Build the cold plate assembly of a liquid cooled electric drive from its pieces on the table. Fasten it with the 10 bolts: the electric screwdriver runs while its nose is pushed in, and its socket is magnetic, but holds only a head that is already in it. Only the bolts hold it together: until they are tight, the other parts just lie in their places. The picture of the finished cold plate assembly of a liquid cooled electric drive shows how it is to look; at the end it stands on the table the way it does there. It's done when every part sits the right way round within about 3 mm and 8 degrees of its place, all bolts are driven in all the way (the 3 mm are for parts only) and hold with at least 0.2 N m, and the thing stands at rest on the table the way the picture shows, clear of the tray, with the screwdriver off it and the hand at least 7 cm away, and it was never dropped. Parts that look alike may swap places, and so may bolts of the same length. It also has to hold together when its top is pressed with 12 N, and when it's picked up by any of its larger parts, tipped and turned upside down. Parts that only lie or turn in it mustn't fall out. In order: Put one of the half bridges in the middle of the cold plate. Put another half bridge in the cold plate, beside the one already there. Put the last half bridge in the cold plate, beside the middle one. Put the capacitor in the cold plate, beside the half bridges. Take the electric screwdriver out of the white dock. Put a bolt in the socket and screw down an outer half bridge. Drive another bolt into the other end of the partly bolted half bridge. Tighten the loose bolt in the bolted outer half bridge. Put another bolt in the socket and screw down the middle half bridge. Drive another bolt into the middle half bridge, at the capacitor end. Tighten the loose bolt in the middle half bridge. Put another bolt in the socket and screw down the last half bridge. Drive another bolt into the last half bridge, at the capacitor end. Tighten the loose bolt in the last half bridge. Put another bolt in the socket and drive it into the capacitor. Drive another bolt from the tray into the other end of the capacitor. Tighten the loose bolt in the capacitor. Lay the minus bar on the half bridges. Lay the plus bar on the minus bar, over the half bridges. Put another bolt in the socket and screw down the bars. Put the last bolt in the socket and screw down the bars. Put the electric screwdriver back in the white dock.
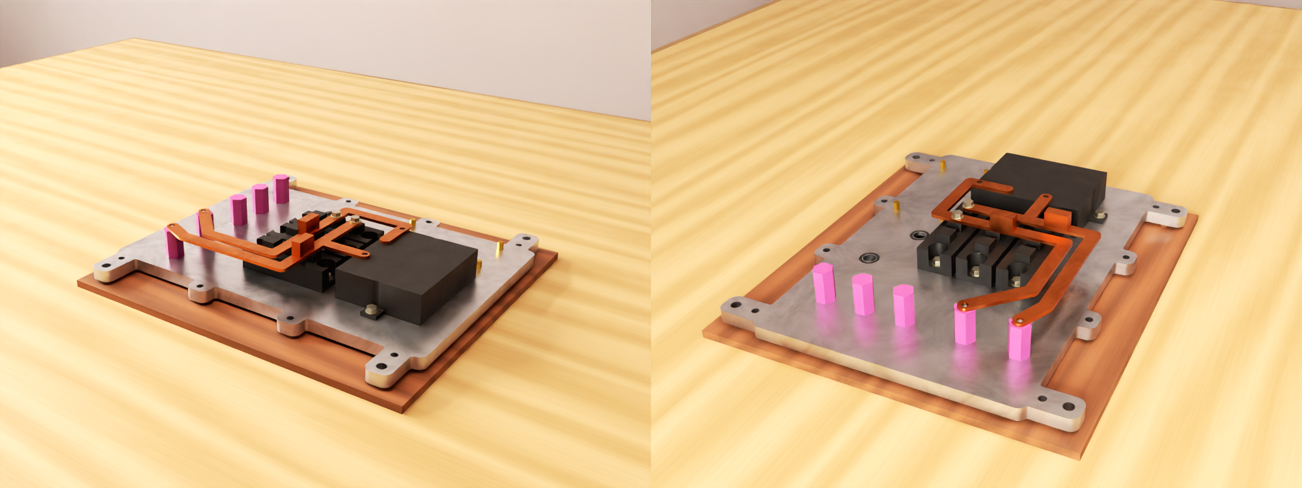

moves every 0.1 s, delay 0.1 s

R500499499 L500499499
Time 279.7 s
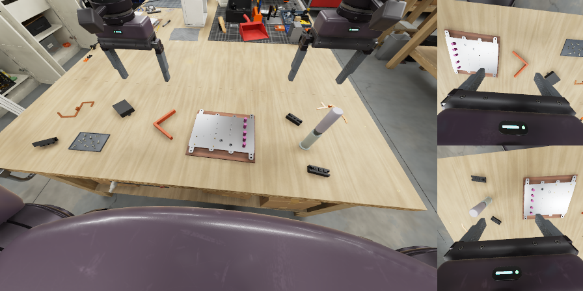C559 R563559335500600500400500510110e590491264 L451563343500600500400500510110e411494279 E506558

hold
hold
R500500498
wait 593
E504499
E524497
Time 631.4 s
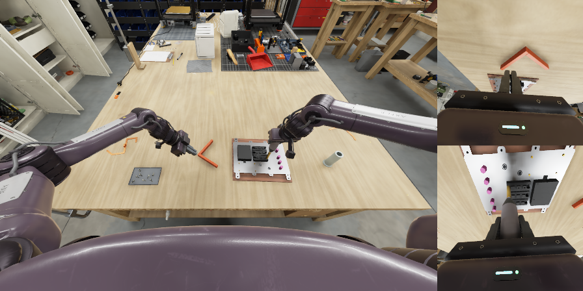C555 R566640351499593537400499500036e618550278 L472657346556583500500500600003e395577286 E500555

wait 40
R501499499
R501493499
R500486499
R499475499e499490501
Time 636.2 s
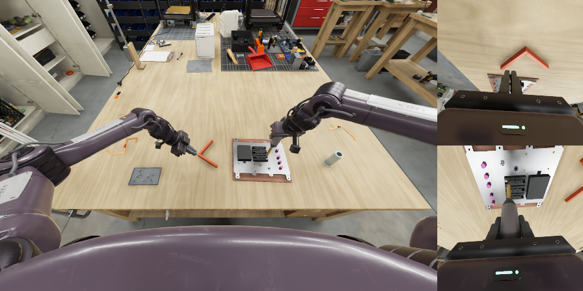C555 R562627351494592538400494498036e619546276 L472657346556583500500500600003e395577286 E500555

R449492498503492518500e500505500
R445496498504492520500 Le502499503
R445495497504491521500
R443494497504491521500
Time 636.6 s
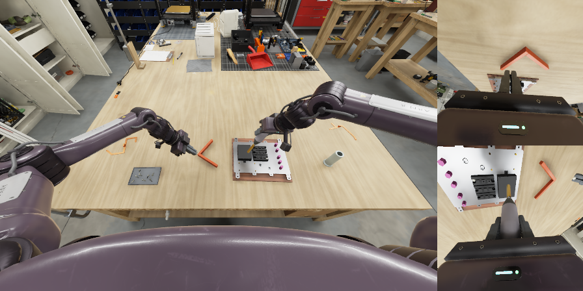C555 R540624351465585539406468486036e620548275 L472656346556583500500500600003e395577286 E500555

R443495498504491521500
R445495499504491521500
R451496498504492519500e490515512
R459498497503494515500
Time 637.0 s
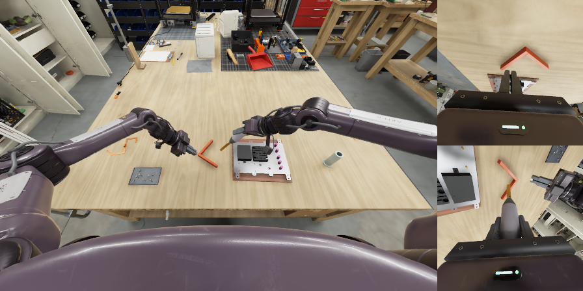C555 R516623351436567537423443472036e617556280 L472657346556583500500500600003e395577286 E500555

R467501496502496511500
R477505497501498507500
R486506499501499503500
R493504499
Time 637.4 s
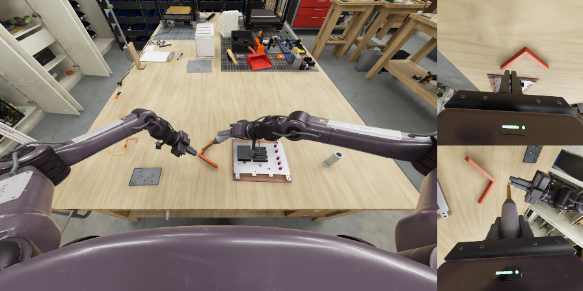C555 R503625350425557535434433466036e613561283 L472658346556583500500500600003e395577286 E500555

R497502498
hold
hold
hold
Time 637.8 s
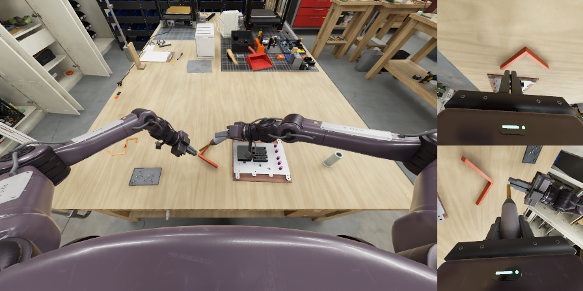C555 R502626350425557535434434466036e612562284 L472658346556583500500500600003e395577286 E500555

hold
hold
hold
R500498499500500501500
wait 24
L502497499
L503495499
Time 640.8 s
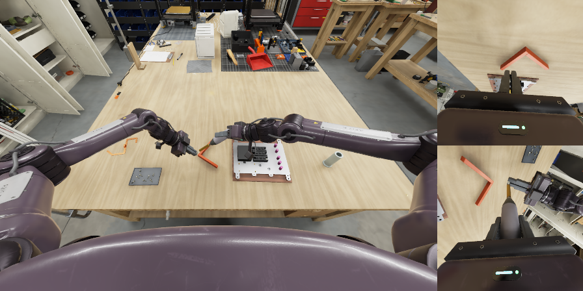C555 R502626350425556535434433466036e612562284 L472658346556583500500500600003e395577286 E500555

L505494499
L505494500
L504494500
L503495499
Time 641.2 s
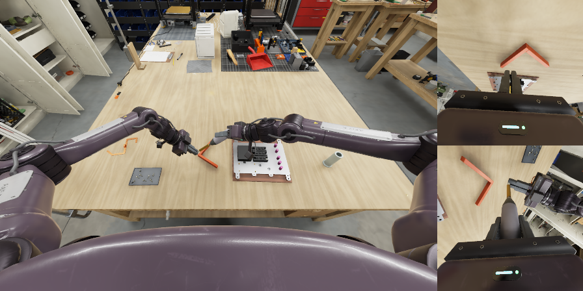C555 R502626350425556535434433466036e612562284 L474655347556583500500500600003e396577287 E500555

L502497499
L501498499
L501498499
L501498499
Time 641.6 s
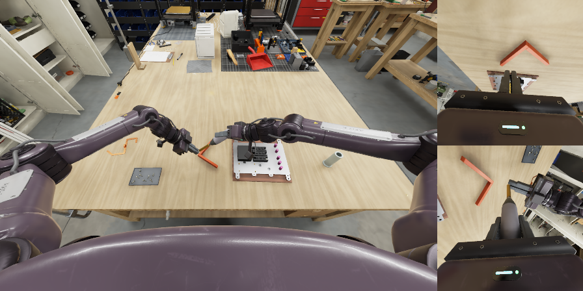C555 R502626350425556535434433466036e612562284 L475654347556583500500500600003e396577287 E500555

L502498499
hold
L500497499
hold
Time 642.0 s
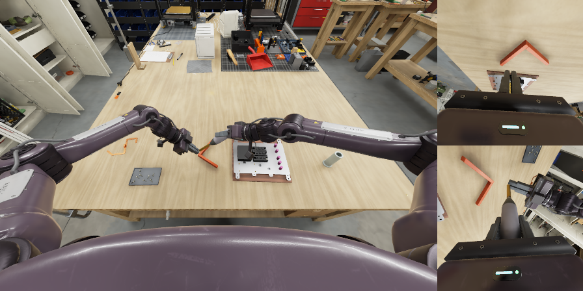C555 R502626350425556535434433466036e612562284 L475654347555583500500500600003e396576287 E500555

L501498500
L502498501
L503499500
L503499498
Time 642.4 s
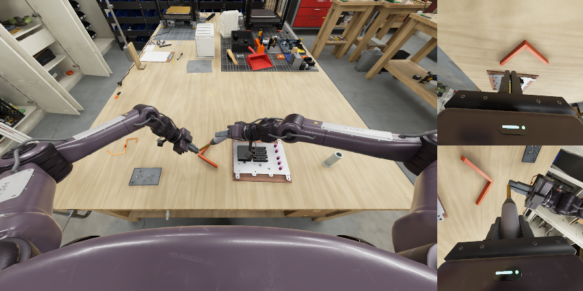C555 R502626350425556535434433466036e613562284 L475654347555583500500500600003e396576287 E500555

L502498497
R499499498 L501497497
L501497498
L501497499
